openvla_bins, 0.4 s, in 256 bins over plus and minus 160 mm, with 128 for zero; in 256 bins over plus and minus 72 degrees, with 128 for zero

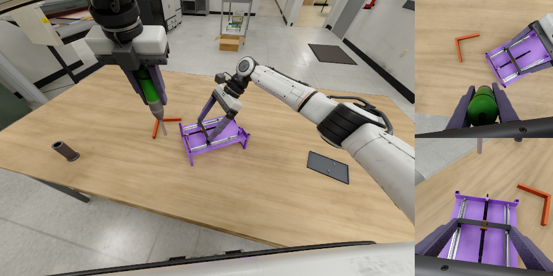R -7 -43 588, -54 69 49, -35 -71 61, 112. L -143 -107 394, 0 47 88, 100 0 0, 36. Base. Head -5 50. Camera 539, 0 -65 -76

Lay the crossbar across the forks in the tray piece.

129 128 128 129 128 128 254 128 128 128 128 128 128 0 128 128 128 128 128
